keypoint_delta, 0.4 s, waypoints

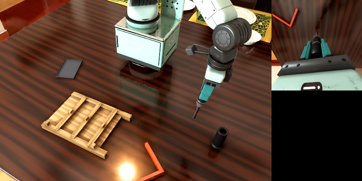R 227 555 540, -9 100 4, 34 -1 94, 31. Camera 813, 0 71 70, 100 0 0

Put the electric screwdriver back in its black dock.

R573507474534502520512502461
